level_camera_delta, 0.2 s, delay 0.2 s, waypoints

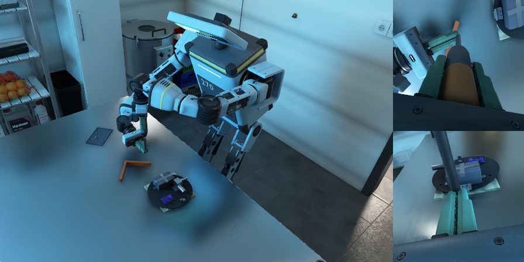R -203 1014 1182, 62 19 -76, -77 0 -63, 1. L -199 852 1175, 2 100 -1, 9 -1 -100, 34. Base. Camera 1113, 3 60 80, 100 -5 0

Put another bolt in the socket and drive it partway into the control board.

R500501500500500502501 L500500500501560499466 B500500500
